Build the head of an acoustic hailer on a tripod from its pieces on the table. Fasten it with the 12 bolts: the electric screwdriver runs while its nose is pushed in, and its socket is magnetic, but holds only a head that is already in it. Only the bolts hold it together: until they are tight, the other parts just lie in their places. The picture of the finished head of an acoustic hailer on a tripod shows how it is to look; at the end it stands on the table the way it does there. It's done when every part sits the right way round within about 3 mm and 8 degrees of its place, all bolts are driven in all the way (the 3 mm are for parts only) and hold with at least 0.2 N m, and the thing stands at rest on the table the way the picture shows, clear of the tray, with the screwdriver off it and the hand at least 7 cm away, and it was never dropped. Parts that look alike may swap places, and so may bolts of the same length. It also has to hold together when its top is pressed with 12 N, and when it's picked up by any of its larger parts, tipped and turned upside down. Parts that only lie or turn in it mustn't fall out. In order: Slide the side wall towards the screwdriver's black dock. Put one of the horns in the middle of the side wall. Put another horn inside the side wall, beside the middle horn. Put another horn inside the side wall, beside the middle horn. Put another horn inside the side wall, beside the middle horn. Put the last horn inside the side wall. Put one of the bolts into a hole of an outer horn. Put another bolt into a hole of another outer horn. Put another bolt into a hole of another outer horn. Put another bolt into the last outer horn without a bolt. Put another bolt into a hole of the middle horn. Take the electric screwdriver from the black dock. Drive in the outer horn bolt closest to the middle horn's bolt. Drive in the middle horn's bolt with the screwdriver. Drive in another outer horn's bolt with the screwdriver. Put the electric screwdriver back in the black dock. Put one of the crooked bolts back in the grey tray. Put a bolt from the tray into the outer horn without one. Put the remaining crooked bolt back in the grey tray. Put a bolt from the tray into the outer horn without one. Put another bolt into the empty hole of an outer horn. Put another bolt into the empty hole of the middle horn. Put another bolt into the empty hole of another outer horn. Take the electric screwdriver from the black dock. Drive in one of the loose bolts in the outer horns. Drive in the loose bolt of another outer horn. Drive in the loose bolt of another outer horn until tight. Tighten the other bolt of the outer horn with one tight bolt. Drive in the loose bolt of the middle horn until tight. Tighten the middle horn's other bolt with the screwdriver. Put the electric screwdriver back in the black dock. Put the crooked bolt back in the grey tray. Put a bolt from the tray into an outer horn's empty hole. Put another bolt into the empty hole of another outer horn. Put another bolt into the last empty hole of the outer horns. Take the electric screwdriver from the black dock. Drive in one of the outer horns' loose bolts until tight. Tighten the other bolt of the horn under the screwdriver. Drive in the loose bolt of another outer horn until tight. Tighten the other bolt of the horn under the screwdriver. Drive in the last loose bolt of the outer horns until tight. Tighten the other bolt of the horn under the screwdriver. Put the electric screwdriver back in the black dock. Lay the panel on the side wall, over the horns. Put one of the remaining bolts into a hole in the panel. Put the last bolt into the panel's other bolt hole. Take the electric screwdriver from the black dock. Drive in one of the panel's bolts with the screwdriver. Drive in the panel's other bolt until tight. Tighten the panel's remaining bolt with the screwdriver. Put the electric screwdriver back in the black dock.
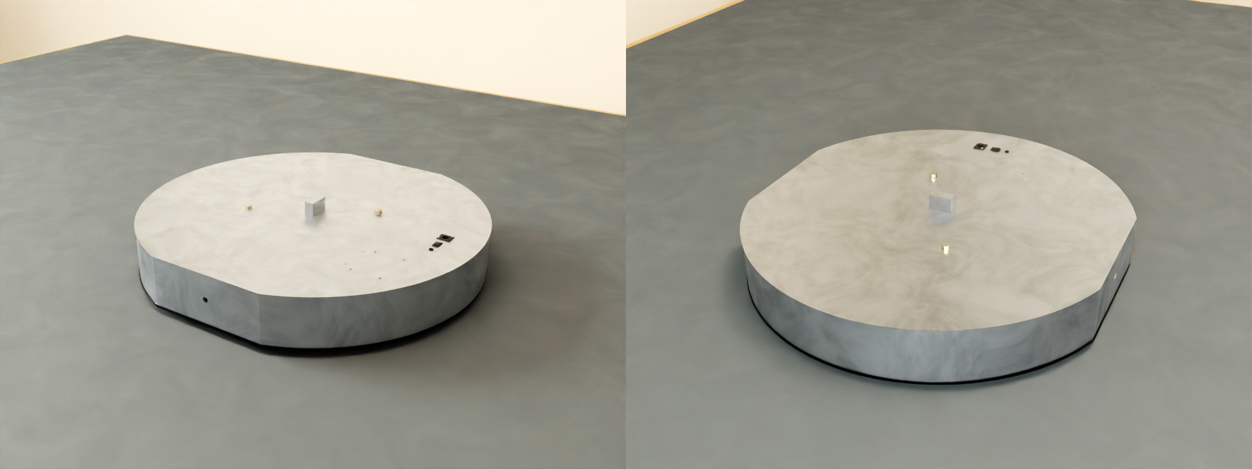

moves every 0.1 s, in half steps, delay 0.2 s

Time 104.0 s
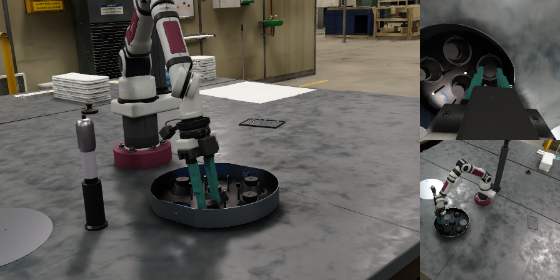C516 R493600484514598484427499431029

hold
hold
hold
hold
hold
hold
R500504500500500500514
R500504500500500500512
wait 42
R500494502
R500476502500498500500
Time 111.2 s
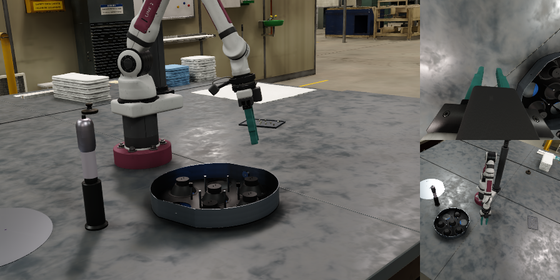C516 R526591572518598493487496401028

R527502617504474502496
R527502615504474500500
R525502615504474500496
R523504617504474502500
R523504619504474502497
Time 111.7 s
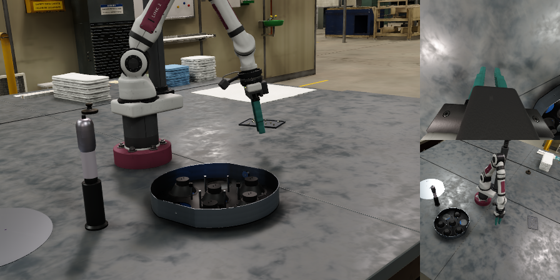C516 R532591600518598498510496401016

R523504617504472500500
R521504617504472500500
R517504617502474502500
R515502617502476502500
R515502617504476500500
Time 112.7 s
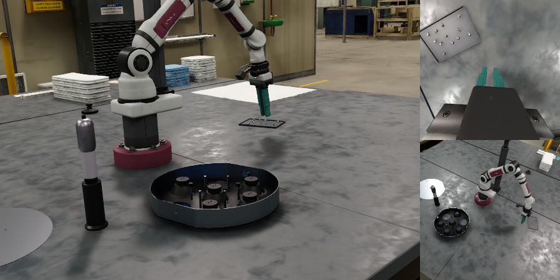C516 R542592658514599505551497414013

R509506610504480500500
R506506602504482500500
R507506590502484500500
R506504574502486500500
R505504556
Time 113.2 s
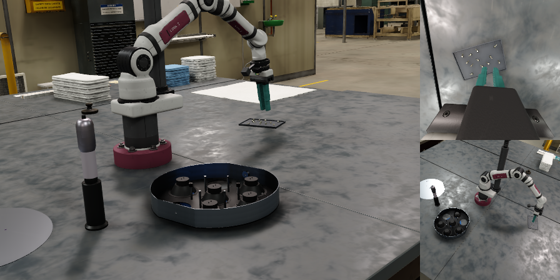C516 R544593684512599507564497423013

R504502538504494500500
R503502520
R502500508
hold
hold
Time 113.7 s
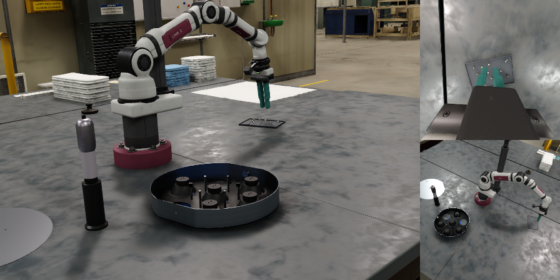C516 R545594692512599509568498426013

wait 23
R500500498500502500500
R500500494506516508500
R499500488513530515500
R499502484520544525500
R497504482520554531500
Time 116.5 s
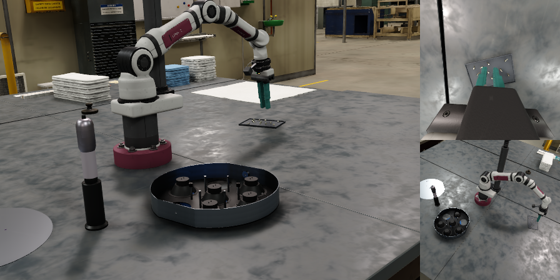C516 R545594691508599512560505420013

R497502482520558533500
R495500482518558535503
R495500482516556537500
R497502484516556539496
R497502484514556539500
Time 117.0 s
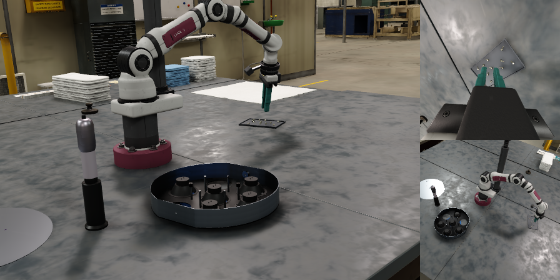C516 R544594687490595529509530405016

R497502486514554541500
R497504486515554543500
R497506488517552545500
R497508490517550545500
R500508492519548545500
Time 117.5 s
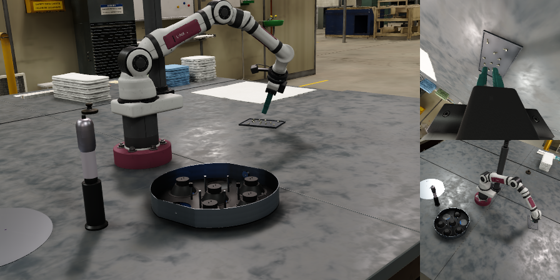C516 R544594684476583550452535419012

R500510492519548547503
R502510492521546549500
R502512496523544549500
R502514500527540548496
R502516502527536546500
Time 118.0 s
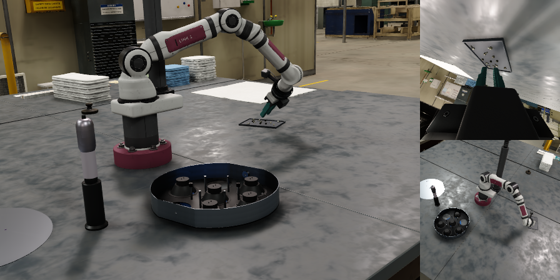C516 R545597681472560574413516453015

R504516502524530539500
R502518502516520525500
R500520500
R500516500502502502500
hold
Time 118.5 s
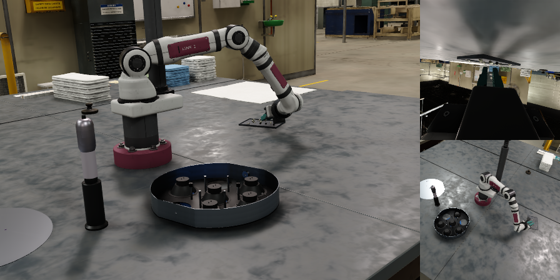C516 R546602681475539589403496475011

hold
hold
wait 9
R502506500
R502510500
R502508500
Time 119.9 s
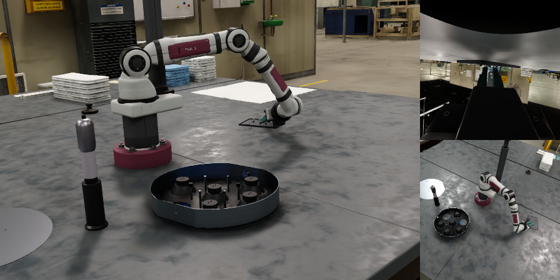C516 R546603681476539589403496475011

hold
hold
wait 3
R500502500
hold
R500502500
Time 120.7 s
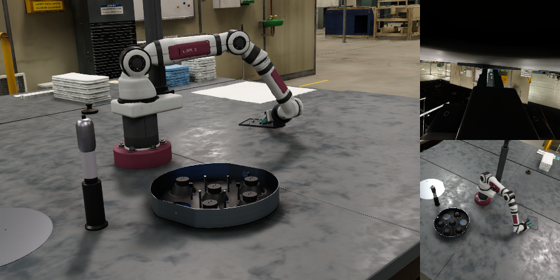C516 R546604681476539589403496475011

R500502500
hold
R500502500
hold
R500504500
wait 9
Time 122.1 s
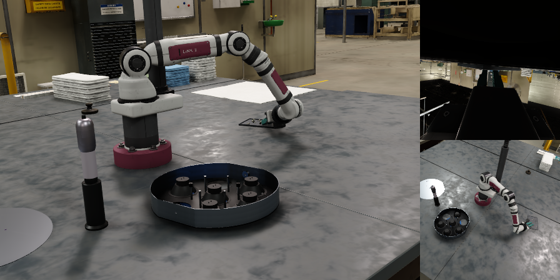C516 R547604681476538589403496475011

hold
hold
R498504500500500500496
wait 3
R500504498498500500497
hold
hold
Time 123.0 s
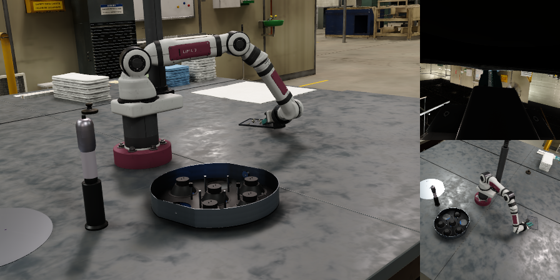C516 R546604682476538589403496475006

R500504500
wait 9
R500502500
R500484498498500498500
R500464494496500496500
R496450468494500492500
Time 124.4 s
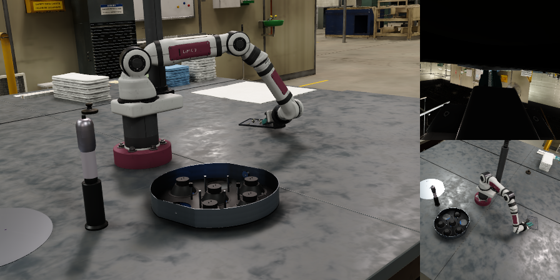C516 R546604681476538589403496475006

R488448439491500488500
R485458413487498485500
R482472399485498481500
R480486393485496481500
R480494391485496481500
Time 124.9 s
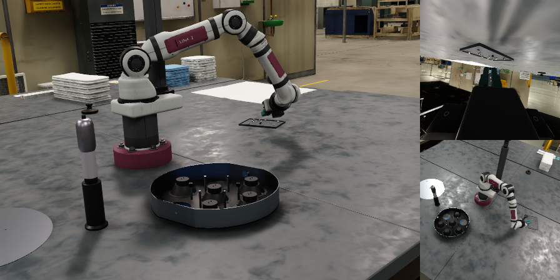C516 R544593668481547586403504476006

R478498391483496481500
R473498389481496481500
R475498387479496481500
R477498385479496479500
R479498387479496479500
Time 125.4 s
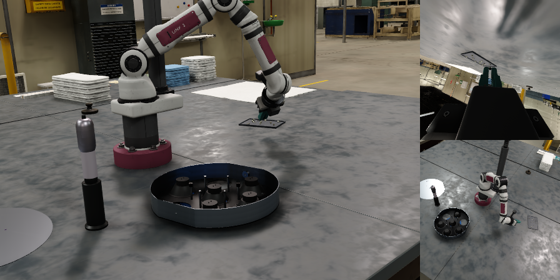C516 R538591640490562578405518473006

R479496387479496479500
R479496389477494481500
R477498389475494481500
R477498387475494481500
R475496383475494481500
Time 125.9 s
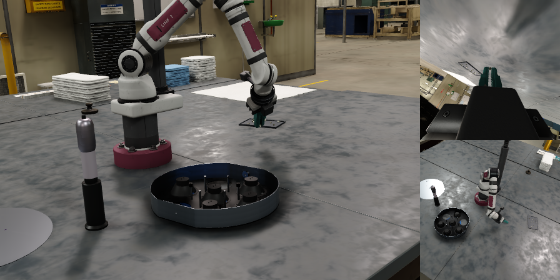C516 R532590612501575566411530467006

R477498383473494484500
R481500387473492484500
R483502387471492486500
R479500385471492486500
R479500381471492488500
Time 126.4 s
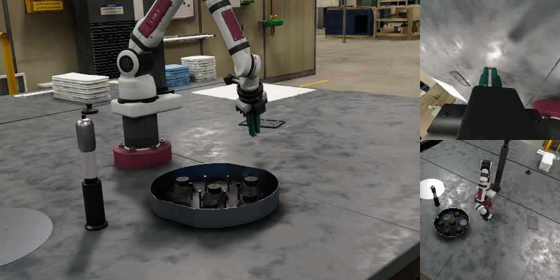C516 R526589583511586549418536455006

R479500381471490490500
R477498383469490492500
R475496383470490494500
R475494383470492496500
R475494383470490498500
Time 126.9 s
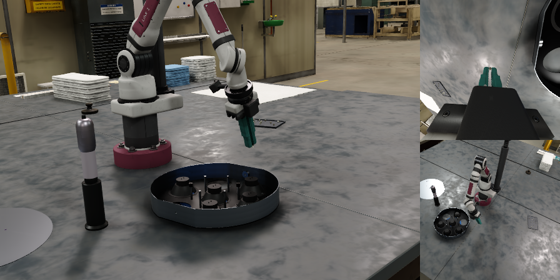C516 R520589554518594529426532441006

R475496385472490500500
R477496385472490504500
R477498385474490506500
R477502383474490508500
R475510385477492509500
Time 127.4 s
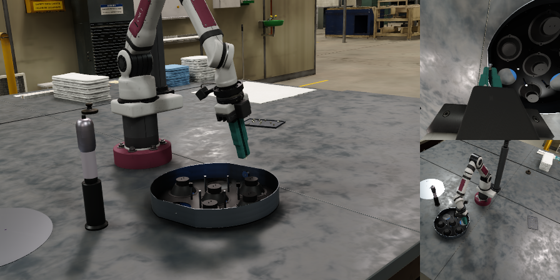C516 R514588525518598508432518429006

R476518395481492511500
R481528419485494509500
R487538443486496509500
R492538466490498505500
R497532486494498502500
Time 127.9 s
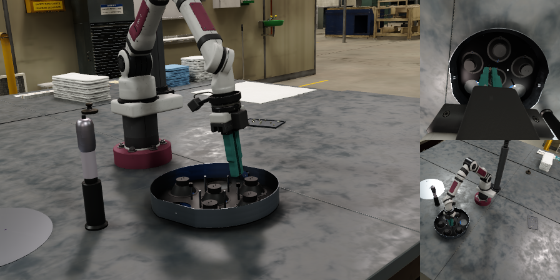C516 R508592501510599495436502423006

R500520498
hold
hold
R500500498498500500500
hold
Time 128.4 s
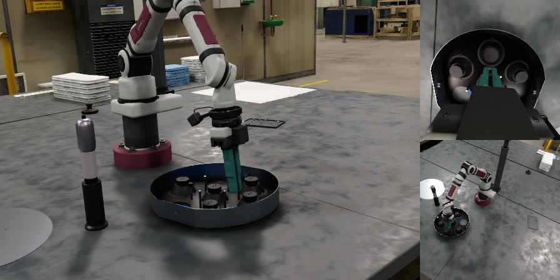C516 R508598498508599492437499422006

hold
R500500500
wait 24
R500502500
R498516502
R496532504
R494534506
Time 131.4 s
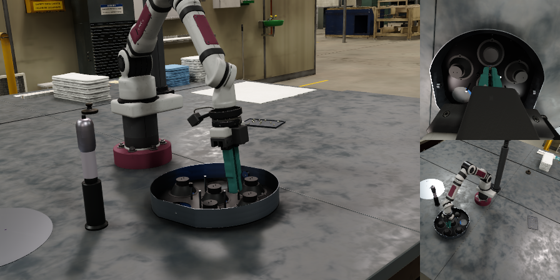C516 R508598498508599491437498422006

R496520504
hold
hold
hold
hold
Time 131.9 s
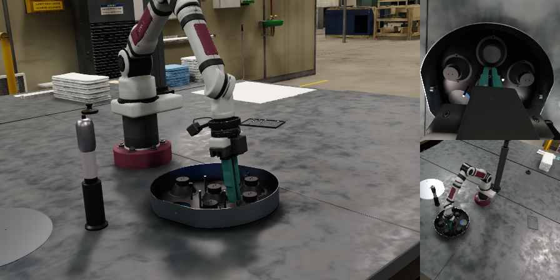C516 R507604499508599491437498422006

hold
R500502500
R500504500
R500504500
R500504500
hold
R500502500
R500502500
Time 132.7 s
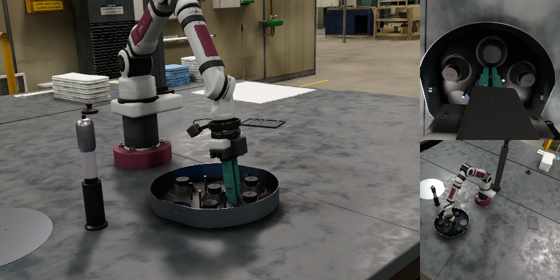C516 R507604499508599491437498422006

R500504500
hold
R500502500
R500504500
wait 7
R502504500
hold
hold
R502506500
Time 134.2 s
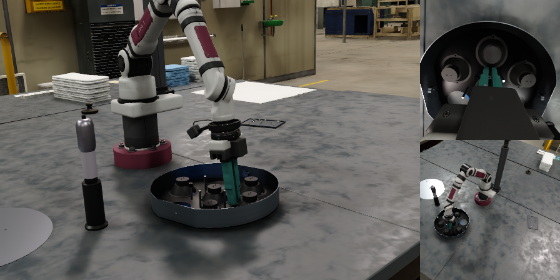C516 R507605499508599491437498422006

hold
R502504500
hold
R500504502
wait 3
R500506502
hold
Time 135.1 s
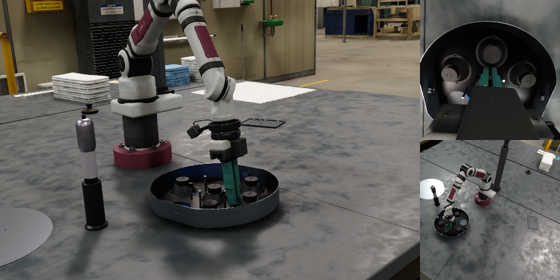C516 R507605499509599491437498422006

R500506500
R500504500
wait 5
R500504500500500500504
hold
hold
hold
hold
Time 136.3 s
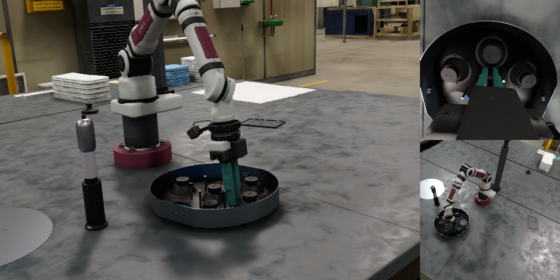C516 R507605499509599491437498422010

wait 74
R500490500
R500470500
R500448502502500500500
R502434504504502498500
R507426520508504496500
R515424545512506493500
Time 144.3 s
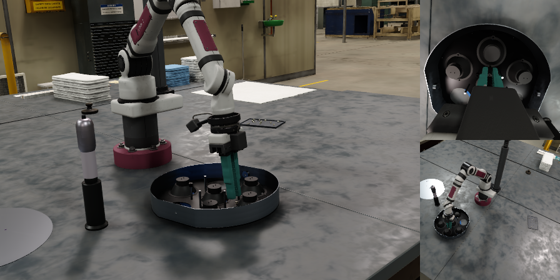C516 R507598499509599491437499422010

R524436571517506491500
R529458590519506491500
R532478602522506495500
R532492608524508497500
R533500610526508498500
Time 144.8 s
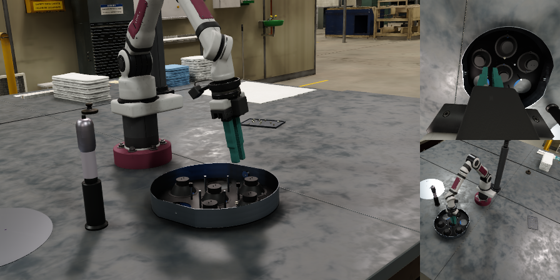C516 R512583515515599501434511426010

R531502612526508498500
R529502614528508500500
R527502615528508502500
R525502615528506506500
R523502617527506508500
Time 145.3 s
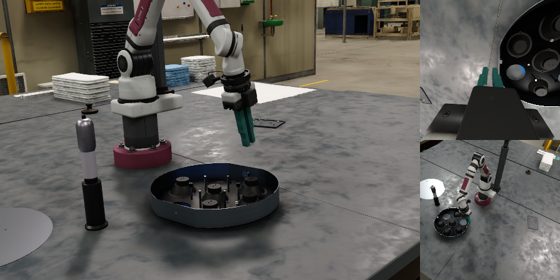C516 R520582543516596521428526435010

R521504617527506510500
R523504615527506510500
R523504617527506512500
R525502615527506512500
R523500613525506515500
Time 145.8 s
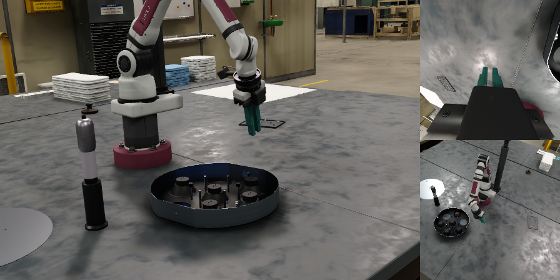C516 R526583572510591540422532446010

R519502613525506517500
R515502613525506517500
R515502613525504517500
R513500611523504517500
R513500611523504519500
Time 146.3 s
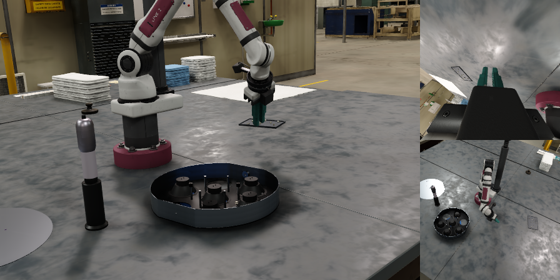C516 R531583600500582557415530456010

R513502611521504519500
R513502611521504521500
R511502612521504521500
R511502612519504519500
R511502612519502519500
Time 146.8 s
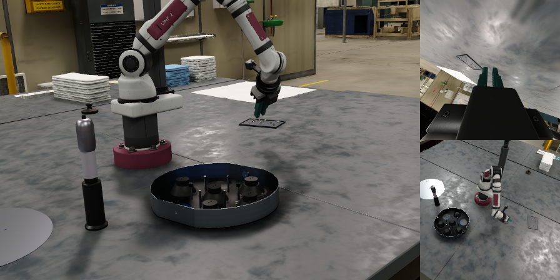C516 R535583628488570570410521463010

R511500612517502519500
R511502612517502519500
R513506611517502519500
R513514609517502519500
R512522605515504519500
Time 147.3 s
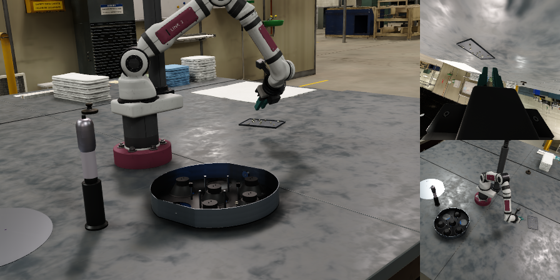C516 R538584657477556579407510466010

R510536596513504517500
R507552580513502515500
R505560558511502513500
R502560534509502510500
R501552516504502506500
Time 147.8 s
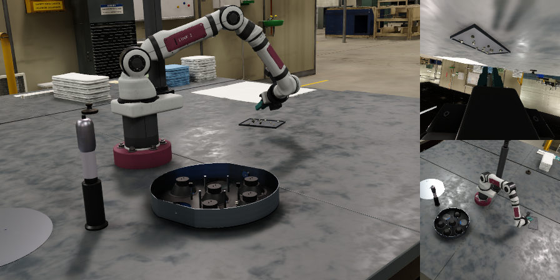C516 R541592680469543585406499466010

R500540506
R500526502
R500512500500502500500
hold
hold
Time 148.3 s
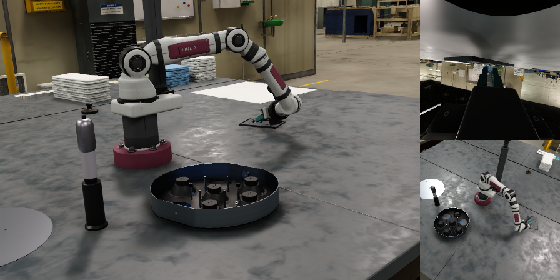C516 R541603683468539586406496467010

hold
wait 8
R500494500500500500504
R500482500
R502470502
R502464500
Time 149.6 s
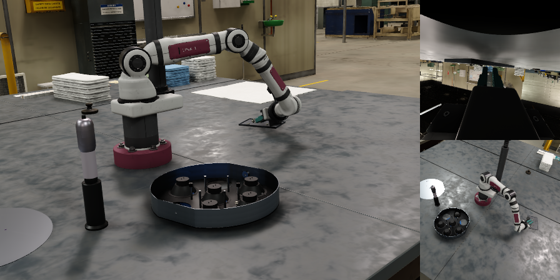C516 R541602683468539586406496467014

R500466500
R500472500
R500480500
R500490500502500500503
hold
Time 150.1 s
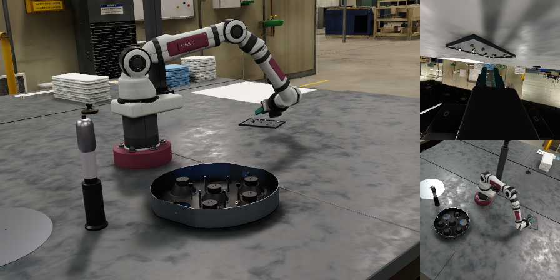C516 R541594683469539586406496467014

hold
R500500500500500500496
hold
hold
hold
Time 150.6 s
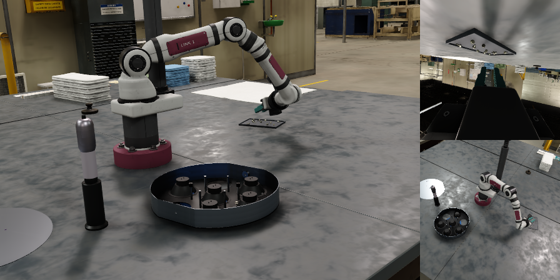C516 R541593683469539587405496468013

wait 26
R500502502493492488500
R502504506486480473500
R502504508482468459500
R502506508481462451500
R504506508481458449500
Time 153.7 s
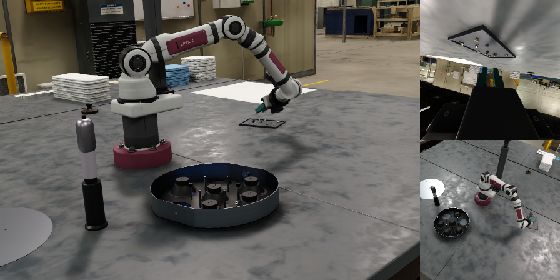C516 R541594684466550579411509456013

R505506510483456447500
R507506510483454449500
R508504508485452449500
R508504508485450451500
R508504508487448453500
